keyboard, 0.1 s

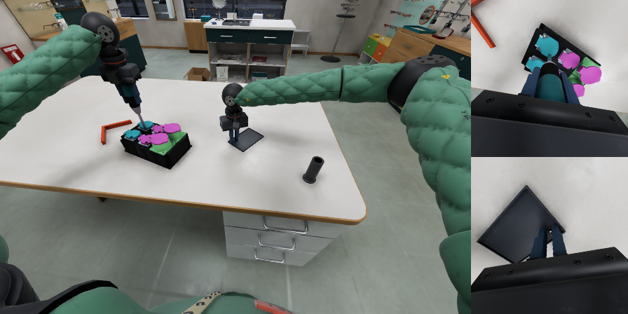R -5 509 606, 0 100 0, -95 0 -32, 11. L -382 313 600, 0 100 1, 99 1 -12, 36. Base. Camera 525, 0 72 70, 100 0 0

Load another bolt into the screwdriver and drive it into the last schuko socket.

R> x4 L> x6
